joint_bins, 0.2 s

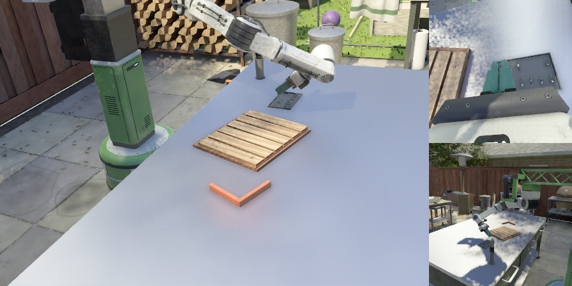R joints 37 82 -121 77 -59 97 -143, 681 27 833, -76 2 -65, 3 100 0, 6. Torso joints 390. Base. Camera 1254 -1514 1559, -44 75 -50, 89 45 -10

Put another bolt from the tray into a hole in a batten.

156 144 126 150 115 102 131 10 127 128 128 128
